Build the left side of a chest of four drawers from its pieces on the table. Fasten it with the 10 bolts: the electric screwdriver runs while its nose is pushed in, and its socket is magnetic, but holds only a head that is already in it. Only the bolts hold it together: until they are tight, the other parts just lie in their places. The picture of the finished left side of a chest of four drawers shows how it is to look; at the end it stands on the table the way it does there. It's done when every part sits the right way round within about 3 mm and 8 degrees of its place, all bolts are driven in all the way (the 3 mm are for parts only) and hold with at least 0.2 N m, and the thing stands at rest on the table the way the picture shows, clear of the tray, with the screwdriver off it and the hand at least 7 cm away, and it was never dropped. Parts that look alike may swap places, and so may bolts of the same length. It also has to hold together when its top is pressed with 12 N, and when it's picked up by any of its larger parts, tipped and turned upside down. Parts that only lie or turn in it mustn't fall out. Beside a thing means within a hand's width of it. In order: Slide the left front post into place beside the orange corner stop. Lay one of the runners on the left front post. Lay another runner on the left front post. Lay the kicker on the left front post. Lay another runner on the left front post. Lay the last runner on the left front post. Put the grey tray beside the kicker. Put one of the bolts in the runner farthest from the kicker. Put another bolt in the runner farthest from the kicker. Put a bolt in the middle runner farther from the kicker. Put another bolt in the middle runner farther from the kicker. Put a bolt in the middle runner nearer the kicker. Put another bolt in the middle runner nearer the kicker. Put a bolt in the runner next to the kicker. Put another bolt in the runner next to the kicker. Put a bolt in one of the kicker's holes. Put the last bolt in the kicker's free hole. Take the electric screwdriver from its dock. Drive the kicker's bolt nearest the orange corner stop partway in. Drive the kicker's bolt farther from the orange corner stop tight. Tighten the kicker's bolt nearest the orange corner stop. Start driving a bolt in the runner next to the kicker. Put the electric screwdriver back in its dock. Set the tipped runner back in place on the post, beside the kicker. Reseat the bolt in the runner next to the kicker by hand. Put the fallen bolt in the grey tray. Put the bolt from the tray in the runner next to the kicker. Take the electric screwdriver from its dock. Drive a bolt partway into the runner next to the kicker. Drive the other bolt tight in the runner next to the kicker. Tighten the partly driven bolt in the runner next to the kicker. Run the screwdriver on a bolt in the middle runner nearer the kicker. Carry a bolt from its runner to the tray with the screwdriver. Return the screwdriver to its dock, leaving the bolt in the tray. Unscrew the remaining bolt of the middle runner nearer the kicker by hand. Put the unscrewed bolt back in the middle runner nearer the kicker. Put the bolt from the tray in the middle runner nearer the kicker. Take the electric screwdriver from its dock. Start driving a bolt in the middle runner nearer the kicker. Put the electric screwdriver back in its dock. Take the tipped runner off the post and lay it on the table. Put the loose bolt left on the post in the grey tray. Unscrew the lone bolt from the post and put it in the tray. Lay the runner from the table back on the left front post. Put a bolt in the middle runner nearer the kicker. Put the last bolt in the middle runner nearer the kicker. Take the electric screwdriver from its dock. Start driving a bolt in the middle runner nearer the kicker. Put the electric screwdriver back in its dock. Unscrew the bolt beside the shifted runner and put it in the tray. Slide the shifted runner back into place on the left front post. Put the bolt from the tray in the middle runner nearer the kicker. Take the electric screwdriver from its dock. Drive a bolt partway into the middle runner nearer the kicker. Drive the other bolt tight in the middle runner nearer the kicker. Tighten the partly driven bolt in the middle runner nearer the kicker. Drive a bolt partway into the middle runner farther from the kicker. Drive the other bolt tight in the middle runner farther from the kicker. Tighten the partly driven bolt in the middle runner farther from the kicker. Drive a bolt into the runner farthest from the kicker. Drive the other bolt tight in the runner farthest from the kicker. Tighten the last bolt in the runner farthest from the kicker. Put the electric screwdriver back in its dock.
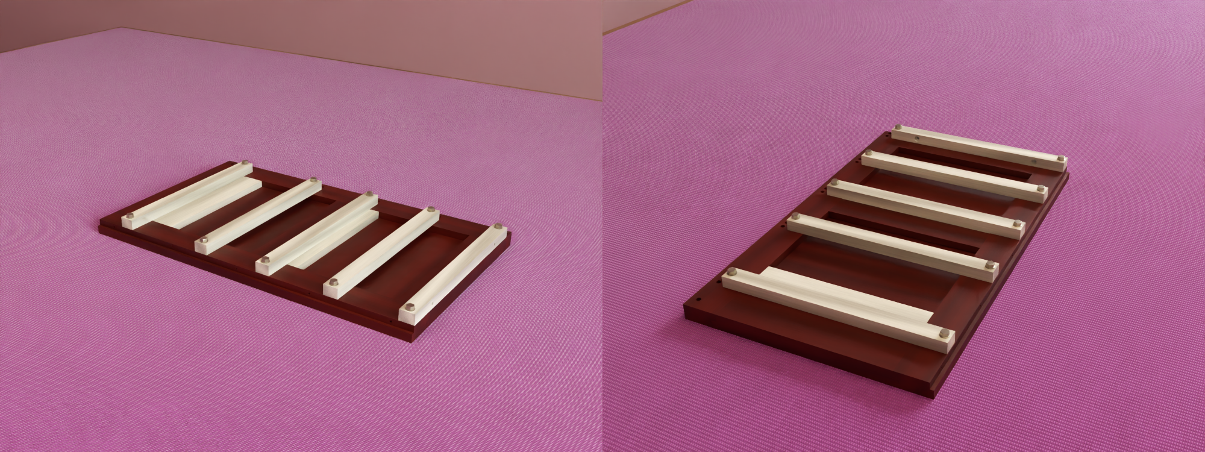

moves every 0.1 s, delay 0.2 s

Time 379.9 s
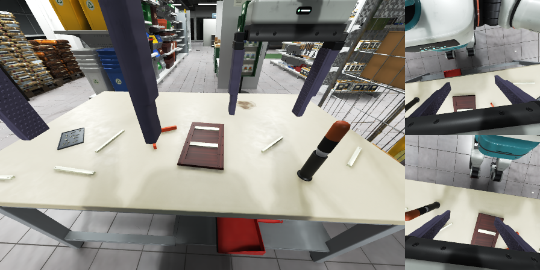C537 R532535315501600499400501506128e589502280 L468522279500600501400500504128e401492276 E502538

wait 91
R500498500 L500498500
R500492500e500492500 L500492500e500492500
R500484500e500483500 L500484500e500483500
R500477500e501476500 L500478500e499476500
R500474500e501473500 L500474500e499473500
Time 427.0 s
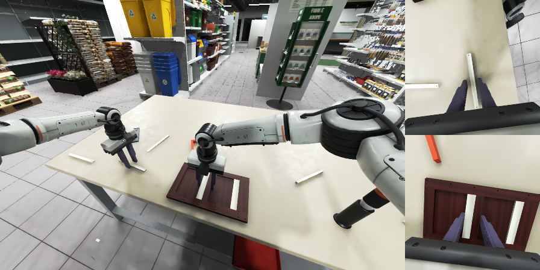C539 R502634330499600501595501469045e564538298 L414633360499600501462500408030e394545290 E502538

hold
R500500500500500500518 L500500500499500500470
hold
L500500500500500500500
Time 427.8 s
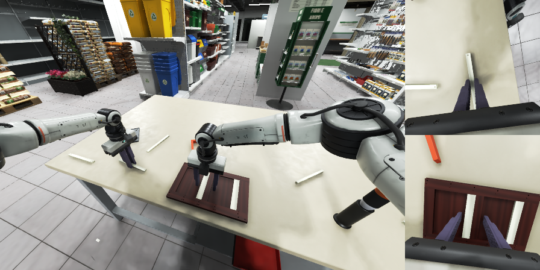C539 R502634330499600501595501469063e564538298 L414634360499600500462500408011e395546290 E502538

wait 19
R500494500 L500494500
R499485499 L500484500
R496479496500499504500 L504475497501501498500
R491480492500497509500 L511470493502504496500
R486485488500495513500 L521471489503507493500
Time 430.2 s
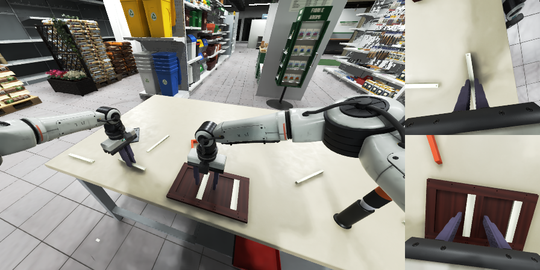C539 R502631330499600502595501469063e564536297 L414631360499600500462500408011e394544290 E502538

R482490485500494516500 L530475485504510490500e481488483
R481493484500493517500 L535478482506511488500
R481493484501493518500 L536479480507512488500
R481493484501494519500 L536480480507512488500
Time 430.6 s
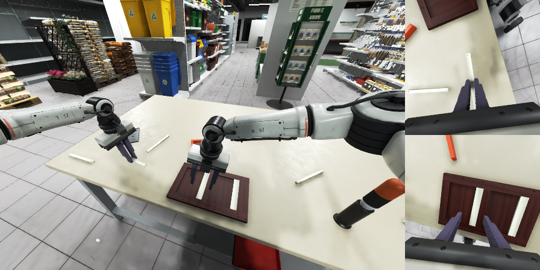C539 R496624325481598501595519476063e574534296 L422619355509599505453509412011e386539284 E502538

R481493484502494518500 L536479481507512488500
R481492484502494518500 L535480482508511488500
R481491484502494518500 L533480482509511487500
R481491484503494518500 L531482484509510487500
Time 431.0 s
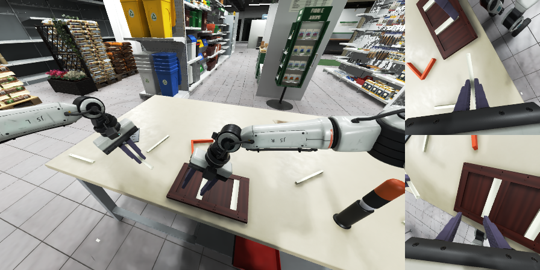C539 R488622318455589501589544486063e585540293 L438610346528595513442528424011e378538275 E502538

R481491483504494518500 L528484486509508486500
R482491483504495519500 L525485488510507486500
R482491484504495519500 L524484489511506486500
R482491484504495518500 L524485488510506486500
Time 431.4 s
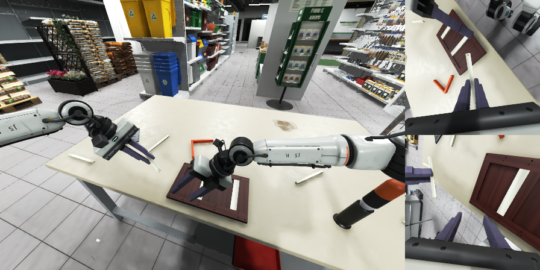C539 R480618311433574499574567496063e594549290 L451602338547586521439549438011e372541267 E502538

R482490484504496518500 L524485488511506486500
R483490483505496519500 L524484488512506486500
R483490483505497519500 L524483487512505487500
R483490484505498517500 L524483488512505487500
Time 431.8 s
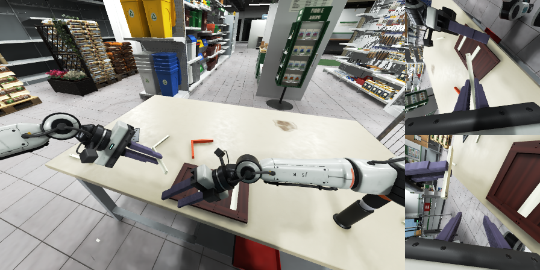C539 R472613304415553498553584505063e599561285 L461595333566570529446570453011e368544258 E502538

R483490485505498516500 L524484488512505487500
R482491486504498513500 L522484488512504487500
R481492489503499508500 L520484489511503488500
R482492490502499504500 L516487491509502490500
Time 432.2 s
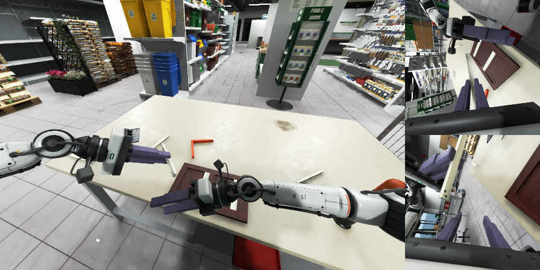C539 R465609297405530498529595514063e600579277 L471588327580549534459587471011e365547253 E502538

R484493492 L511492494506502493500
R489495495 L506496496504501497500
R495498498 L503498498
hold
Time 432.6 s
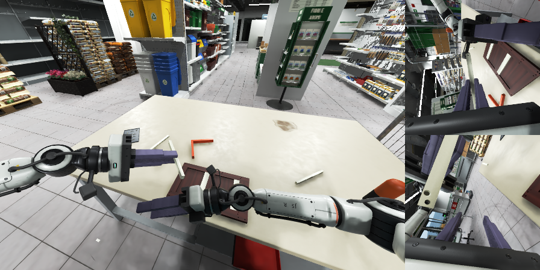C539 R457606293403522497522596518063e595582277 L477583323587532537472595485011e365550250 E502538

hold
hold
hold
hold
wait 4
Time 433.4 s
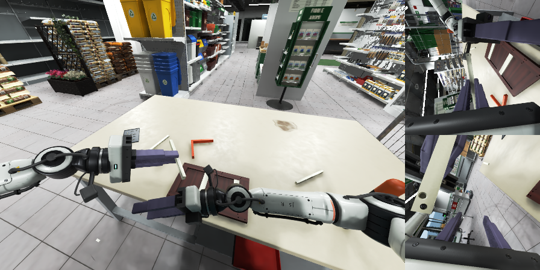C539 R456605292403523497522596517063e594581279 L478582323587531538472595486011e365550250 E502538

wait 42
R503501501
R510504504
R520506507 L500501500499500500500
R532506510 L501503501496498500500
R539504509 L502505502492496500500
R542500506 L502508502488495501500e502489509
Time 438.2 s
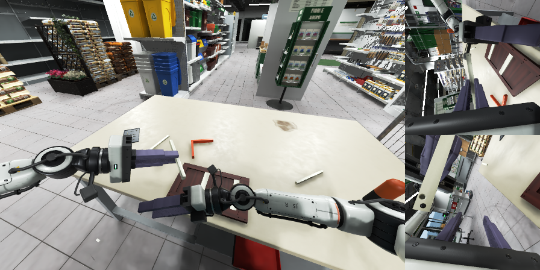C539 R460607294403523497522596517063e597584275 L478582323587531537472595486011e365550250 E502538

R539496503 L502510503485493502500
R529495501 L502510504483492503500
R517497500 L502511504482492502500
R507499500 L501511504482492502500
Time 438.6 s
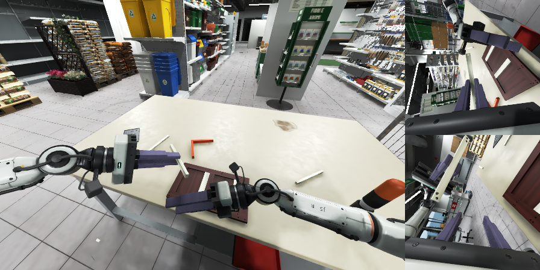C539 R478607297403523497522596517063e609585264 L479585324584539538473591468011e366546254 E502538

L502511503483491502500
L502510503484491502500
R500500500 L502510503484491502500
L502511503483490503500
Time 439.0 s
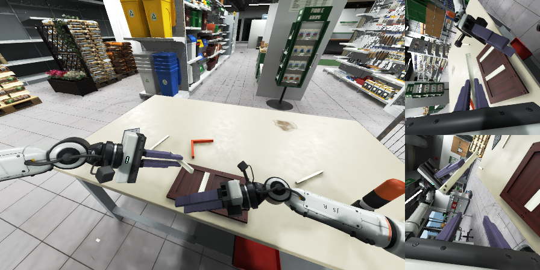C539 R482606297403523497522596517063e612584261 L480590326578551536475578442011e369541260 E502538

L502511503484489503500e511486516
L503510503485489502500
L502510503485489502500
L502510503485488503500
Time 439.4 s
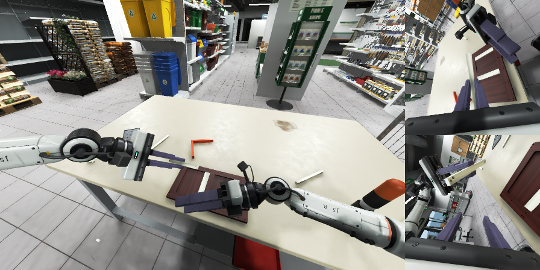C539 R482606297403523497522596517063e612584261 L482594328571563533483560422011e373537267 E502538

L502510503486488503500
L502510503486488503500
L502510503486487503500e516488515
L502510503487487504500
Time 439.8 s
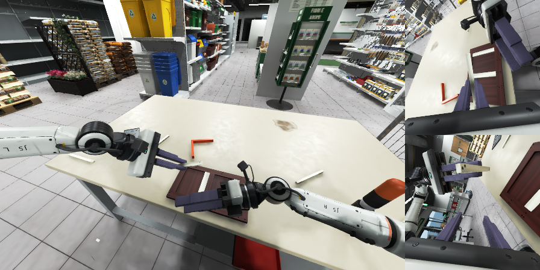C539 R482606297403523497522596517063e612584261 L483598329562572529495541409011e378532273 E502538

L502510503488487504500
L502509503488486504500
L501509504488486504500
L501510503488486504500
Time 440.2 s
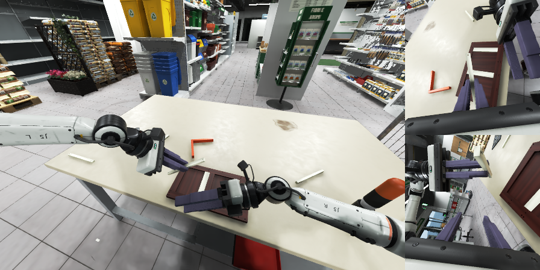C539 R482605297403523497522596517063e612583261 L484602331553581525512522403011e384527279 E502538

L502510502489485504500
L502510503490485505500
L502509503490485505500
L501509503490485505500
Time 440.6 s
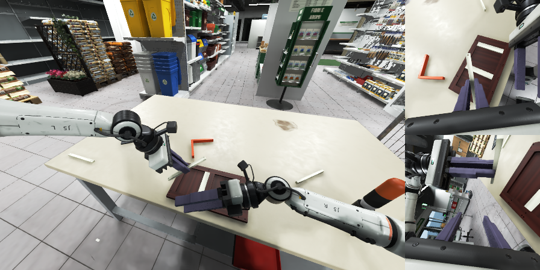C539 R482605297403523497522596517063e612583261 L484607333543588520533506406011e392524285 E502538

L501509503491484505500e521492511
L501509502492484505500
L502509503493484506500
L501510502493484506500
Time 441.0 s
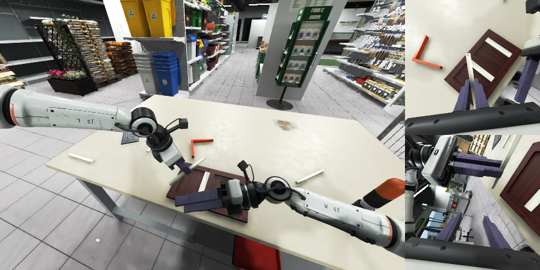C539 R482605297403523497522596517063e612583261 L485611335532594515554495416011e401522291 E502538

L502509502493484506500
L502509503493484506500
L501509503494483506500
L501509503494483506500
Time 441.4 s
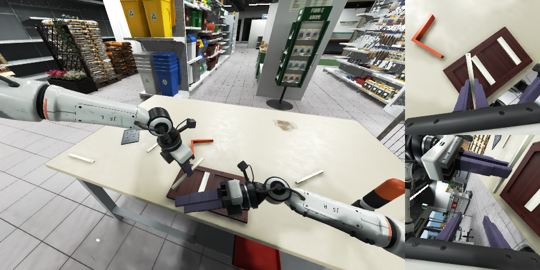C539 R482606297403523497522596517063e612584261 L485616336520597511573493432011e411521295 E502538

L501508502495484507500
L501509502495484507500
L501509503495484506500
L501511502496487505500
